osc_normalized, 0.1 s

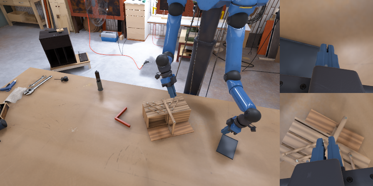R 601 74 247, 19 53 -83, 98 -6 18, 10. L 524 416 59, -1 -35 -94, -99 -11 5, 2. Base. Camera 1336 359 948, -60 -44 -67, -58 81 -1

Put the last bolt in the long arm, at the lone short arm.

[-0.003, -0.030, -0.007, -0.007, -0.077, -0.073, 0.78, 0.013, -0.062, 0.033, -0.029, 0.048, 0.093, 1.00, 0.000, 0.000, 0.000]
